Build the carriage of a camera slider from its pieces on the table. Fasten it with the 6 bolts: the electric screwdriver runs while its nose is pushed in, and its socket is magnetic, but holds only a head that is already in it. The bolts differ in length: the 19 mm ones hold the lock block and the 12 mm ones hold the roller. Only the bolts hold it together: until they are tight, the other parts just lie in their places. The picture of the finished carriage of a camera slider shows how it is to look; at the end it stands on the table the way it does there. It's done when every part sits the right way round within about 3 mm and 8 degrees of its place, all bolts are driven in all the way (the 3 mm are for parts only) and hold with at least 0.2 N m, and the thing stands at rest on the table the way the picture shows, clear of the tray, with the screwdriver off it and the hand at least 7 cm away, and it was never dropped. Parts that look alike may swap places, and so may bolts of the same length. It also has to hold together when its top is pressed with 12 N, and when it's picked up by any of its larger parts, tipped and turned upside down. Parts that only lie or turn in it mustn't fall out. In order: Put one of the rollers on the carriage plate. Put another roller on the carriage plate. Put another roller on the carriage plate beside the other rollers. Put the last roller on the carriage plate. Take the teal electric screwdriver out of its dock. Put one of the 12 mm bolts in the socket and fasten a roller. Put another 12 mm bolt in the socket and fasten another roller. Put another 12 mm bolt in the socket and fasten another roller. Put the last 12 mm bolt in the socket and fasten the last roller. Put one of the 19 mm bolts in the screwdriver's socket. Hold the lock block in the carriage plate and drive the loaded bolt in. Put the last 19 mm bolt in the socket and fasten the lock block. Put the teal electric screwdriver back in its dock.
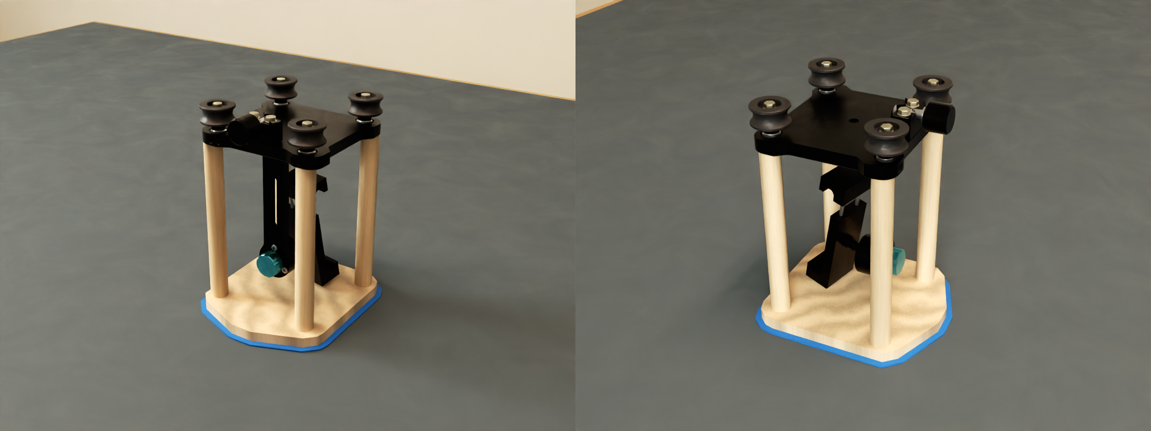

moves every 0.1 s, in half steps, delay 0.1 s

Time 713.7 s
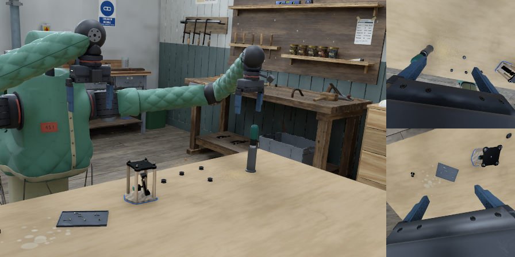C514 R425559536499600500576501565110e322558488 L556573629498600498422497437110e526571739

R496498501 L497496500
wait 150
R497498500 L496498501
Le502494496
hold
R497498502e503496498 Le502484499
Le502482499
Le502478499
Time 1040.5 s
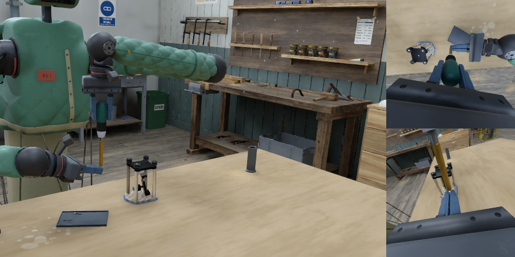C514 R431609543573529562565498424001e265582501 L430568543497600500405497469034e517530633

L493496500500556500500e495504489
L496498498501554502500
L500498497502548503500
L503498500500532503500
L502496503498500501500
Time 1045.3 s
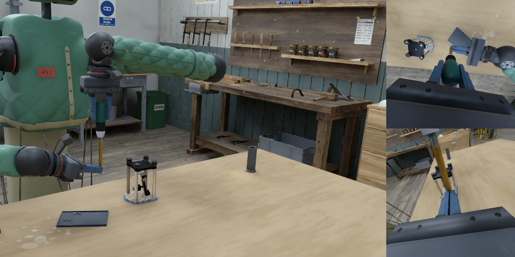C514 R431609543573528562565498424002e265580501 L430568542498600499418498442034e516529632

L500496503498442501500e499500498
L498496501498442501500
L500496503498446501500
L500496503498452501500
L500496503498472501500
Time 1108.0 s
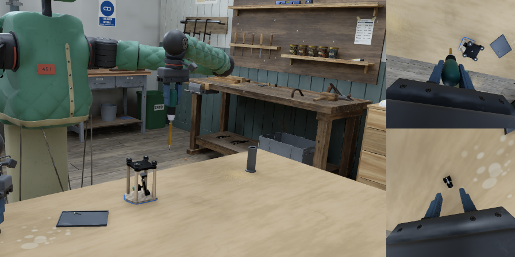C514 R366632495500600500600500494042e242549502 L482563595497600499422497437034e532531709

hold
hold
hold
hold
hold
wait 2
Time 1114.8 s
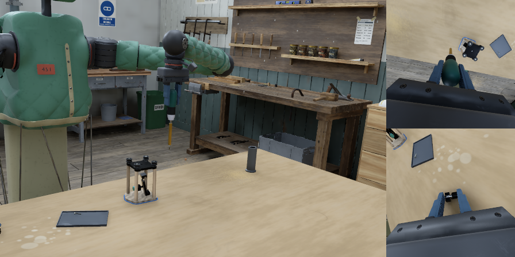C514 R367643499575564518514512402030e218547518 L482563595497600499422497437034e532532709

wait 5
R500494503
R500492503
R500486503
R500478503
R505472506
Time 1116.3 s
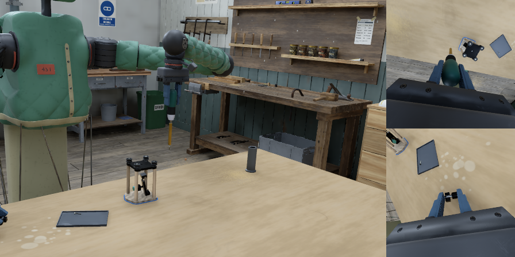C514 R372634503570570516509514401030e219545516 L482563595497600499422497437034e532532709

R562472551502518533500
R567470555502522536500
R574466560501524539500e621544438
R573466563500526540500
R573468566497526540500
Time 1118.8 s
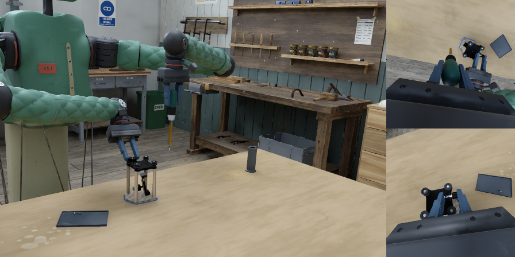C514 R451608570540564434417495444030e365547501 L482563595497600499422497437034e532531708

hold
hold
hold
hold
hold
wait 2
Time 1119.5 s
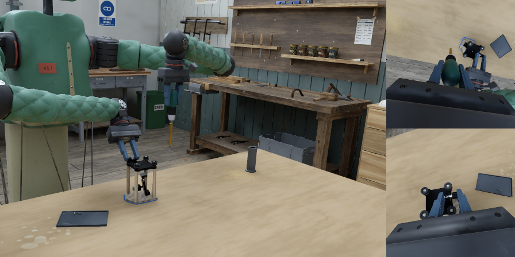C514 R451608570540564434417494444030e366546501 L482563595497600498422497437034e532531708

hold
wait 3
R497500500e499492498
R496504498e503482498
R494506499500500497500e506478498
R494508499e506478498
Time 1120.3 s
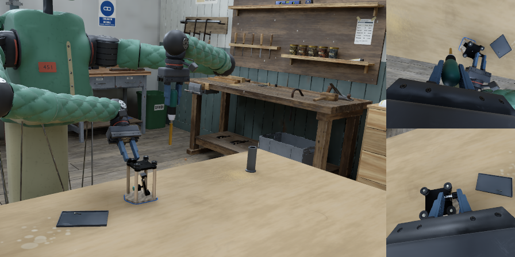C514 R451608570540564434417495444030e366544501 L482563595497600498422497437034e532530709

R496502498e508474501
R497502500e510476503
R498502501e511476502
Re512474503
R497502502e512476503
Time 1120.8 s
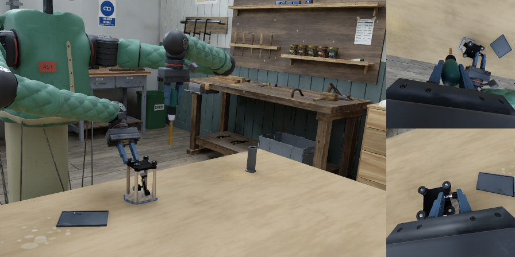C514 R451610569541563435417496444030e369537502 L482563595497600498422497437034e532530709

Re512472503
R496502501e511476505
R496500501e511474505 Le499506496
R496502501e511476505
R496504501e511480505
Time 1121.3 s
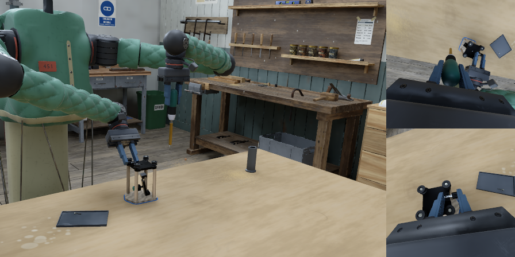C514 R451611569541563434417496444030e372529503 L482563595497600498422497437034e532530708

R497498500e495510496
L497494500e500504497
hold
hold
hold
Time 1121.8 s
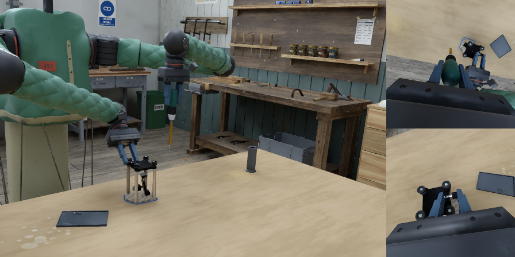C514 R451611569541563435417496444030e373528503 L482562595497600498422497437034e532530708

hold
hold
hold
hold
hold
hold
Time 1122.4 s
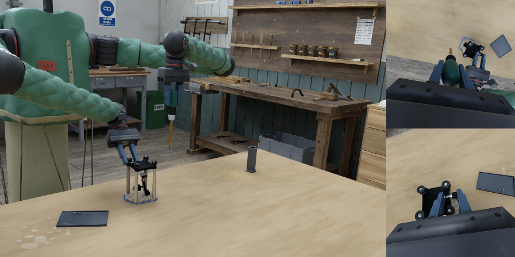C514 R451611569541563434417495444030e373528504 L482563595497600498422497437034e532531708

hold
hold
hold
hold
hold
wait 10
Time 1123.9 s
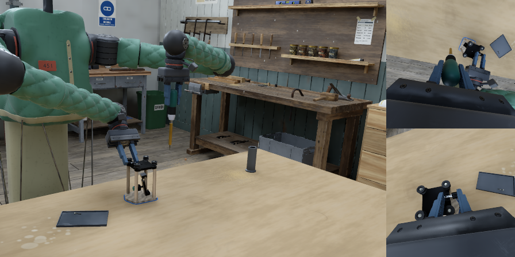C514 R451611569541563434417495444030e373528504 L482563595497600498422497437034e532531708

hold
hold
hold
hold
hold
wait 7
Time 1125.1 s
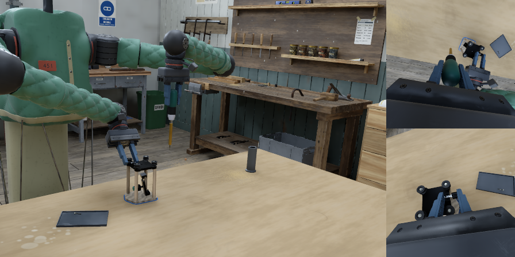C514 R451611569541563434417495444030e373528504 L482563595497600498422497437034e532531708

hold
hold
hold
hold
hold
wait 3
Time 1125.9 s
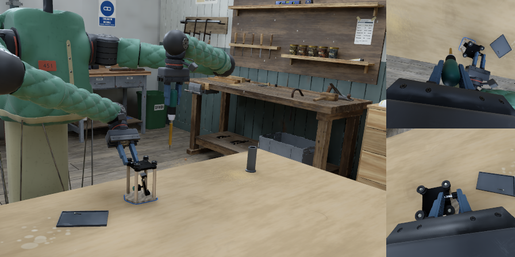C514 R451611569541563434417495444030e373528504 L482563595497600498422497437034e532531708

hold
hold
hold
hold
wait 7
R497498502 L492496496
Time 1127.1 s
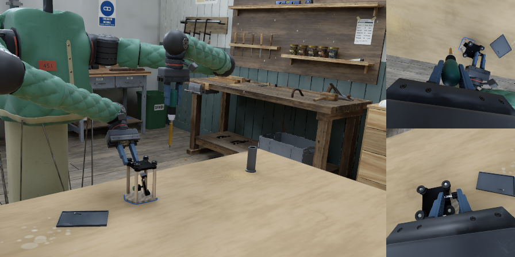C514 R451611569541563434417495444030e373528504 L482563595497600498422497437034e532531708

Re504492502 L483496490
Re511480505 L468496476
Re512474506 L450498460e502512432
L435500446
R498498501e504490502 L425496436
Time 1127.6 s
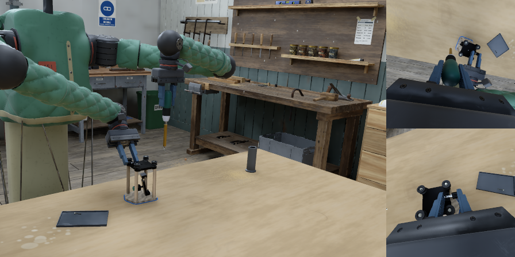C514 R451611569541563434417496444030e375524505 L477563591497600498422497437034e533532699

L420504435
L422498438
L432502448
L453500463
L469504478
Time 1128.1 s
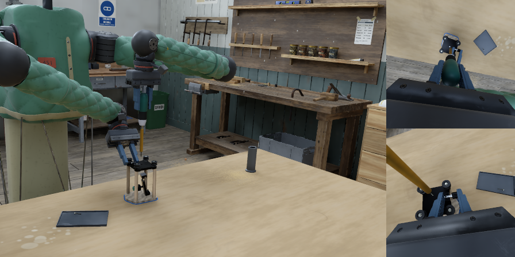C514 R451611569541563434417496444030e376523505 L457564573497600499422497437034e530533673

L486506491
L493506498
L496502501
L496500501
hold
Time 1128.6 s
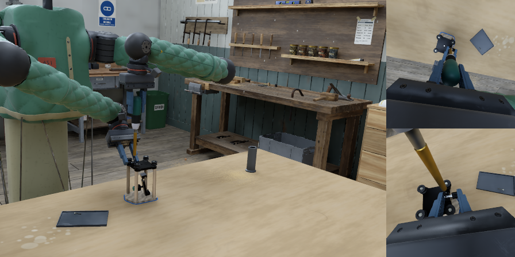C514 R451611570541563434417495444030e376523505 L453567570497600499422497437034e529534668

hold
hold
hold
hold
hold
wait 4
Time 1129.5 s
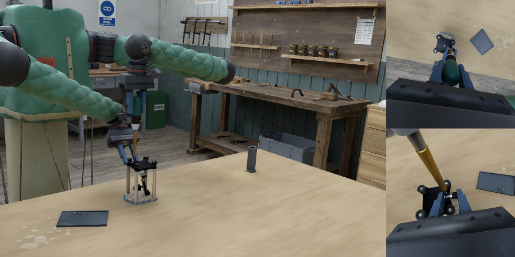C514 R451611570541563435417496444030e376523505 L453567570497600499422497437034e529534668

hold
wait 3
L496498501
L496500501
L496500501
L497500502
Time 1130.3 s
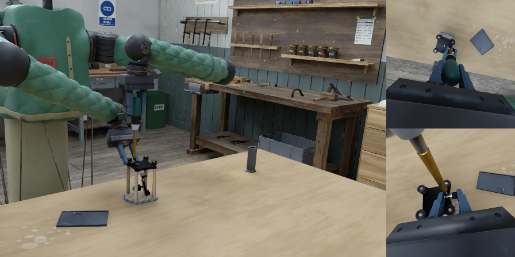C514 R451611570541563435417496444030e376523505 L453568570497600499422497437034e529535668

L497500502
L497500500
L497500500
L497500502
L497500502
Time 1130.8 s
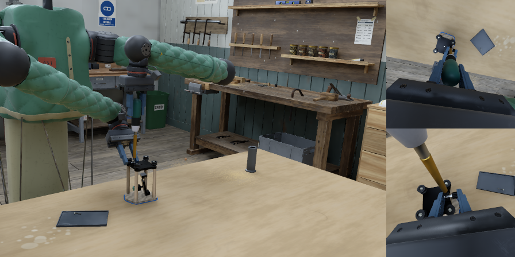C514 R451611570541563435417495444030e376523505 L453569570497600499422497437034e529535668

L496500501
L496500501
L497500500
L497500500
L497500500
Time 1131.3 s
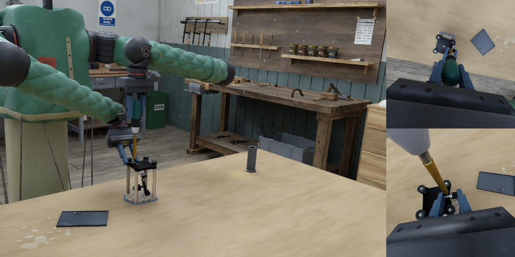C514 R451611570541564435417495444030e376523505 L453570570497600498422497437034e529536669

L496500501
L496502501
hold
L497500500
L497500500
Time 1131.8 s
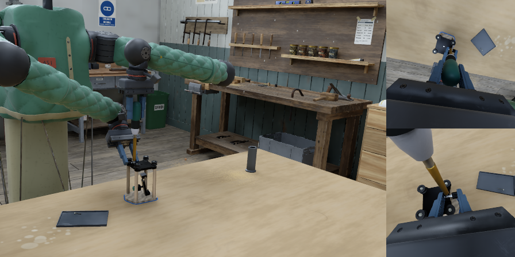C514 R451611570541564435417495444030e376523505 L453571570497600498422497437034e529537669

L497500500
R497496500 L497496500
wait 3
R497496502
hold
hold
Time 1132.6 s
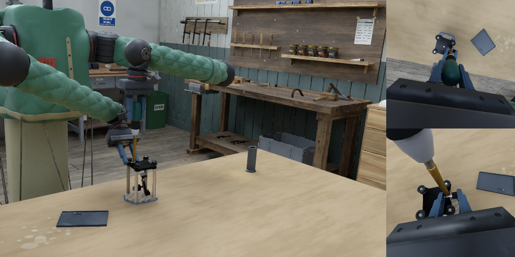C514 R451611569541564435417495444030e376522505 L453572570497600498422497437034e529537669

hold
L496496501500498497500
L496496501500484497500
R496498501 L493498500500470500500
L496498498500464500500
R497498500 L499498496500464500500
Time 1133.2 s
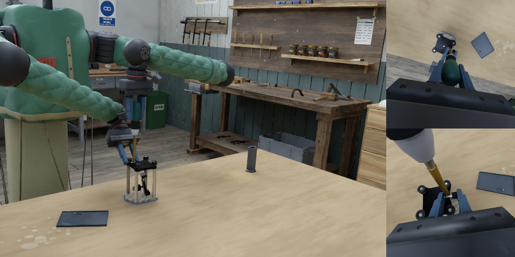C514 R451611570541563435417495444030e376523505 L452572570498600498430497429034e528537668

L502496499500464500500
R497498502 L501496504499464498500
R498498504 L498496507499464498500
L496496508500466497500
R497498502 L492496503500480497500
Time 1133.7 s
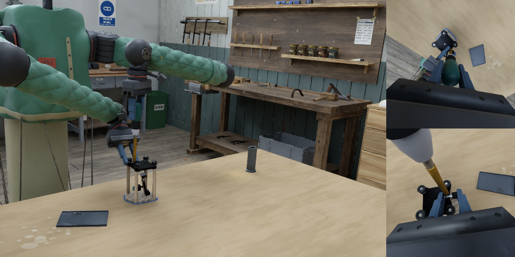C514 R451611570541563434417495444030e376523505 L453572570498600498459497409034e528538669

L490496500502492499500
R496498501 L492496496
R497498500 L498496494
R499498498 L500496497
L503498500
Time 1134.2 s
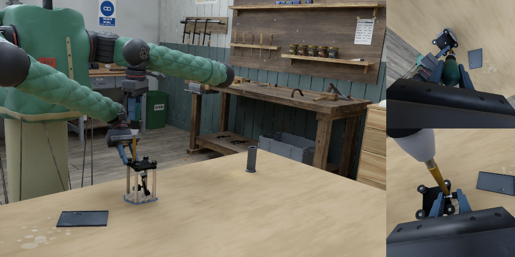C514 R451611570541563435417495444030e376523505 L452572570499600498467498406034e528538668

L501496504
L496496505499502498500
L494496505499516498500
L493496500502530499500
L493496498502536499500e499496496
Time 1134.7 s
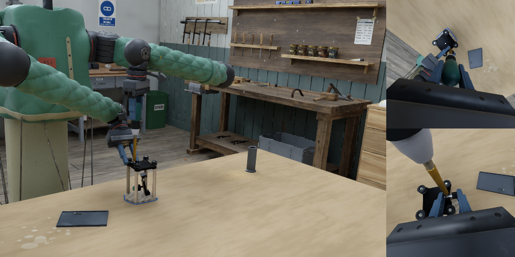C514 R451611570541563435417495444030e376523505 L453572571499600497463497407034e528539669

L496496498502536499500
R497498500 L499496498501536502500
L500498500501538502500
L500496500500538500500
L497496500500532500500
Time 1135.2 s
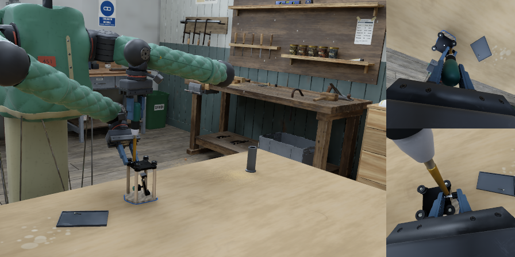C514 R451611569541563435417496444030e376522505 L453572570498600498436497423034e528538669

L496496501502520499500
R497498502
hold
L498496501500500500500
hold
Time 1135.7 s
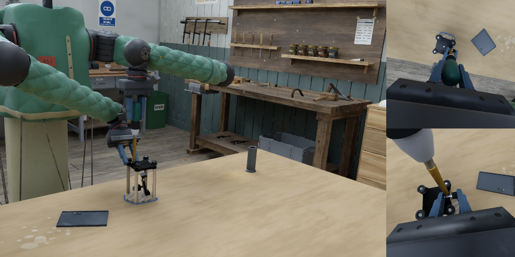C514 R451611570541563434417496444030e376522505 L453572570497600499422497437034e528537668

hold
hold
hold
L496498501
L496500501
L494504499
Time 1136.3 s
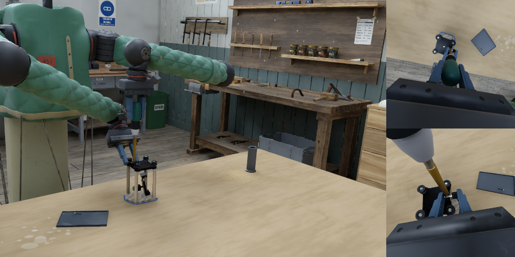C514 R451611570541563434417495444030e376522505 L453572570497600499422497437034e528538669

L494506499
L496506501
L497508502
hold
hold
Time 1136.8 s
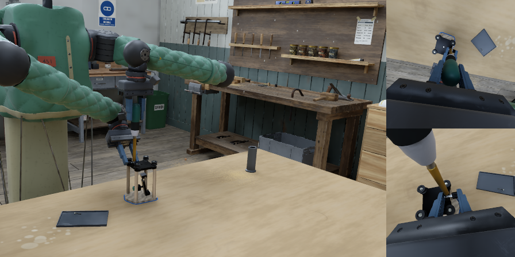C514 R451611569541563434417495444030e376522505 L452573570498600498422497437034e528538669

hold
hold
hold
hold
L497506500
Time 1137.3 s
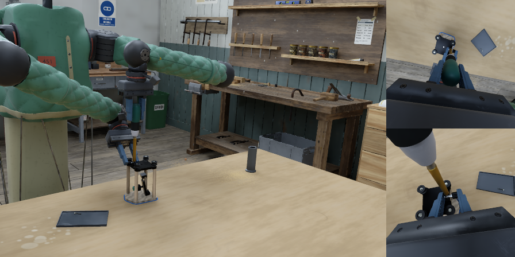C514 R451611569541563434417495444030e376522505 L452573570498600498422497437034e528538669

hold
hold
L496504501
hold
hold
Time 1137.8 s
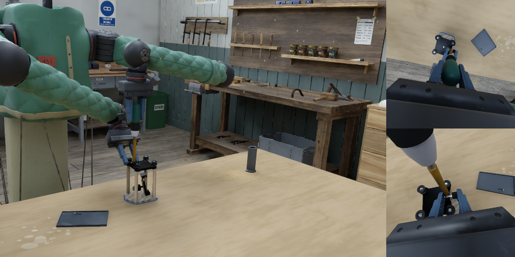C514 R451611569541563434417495444030e376522505 L452573570498600499422497437034e528538668

L496506501
hold
hold
hold
hold
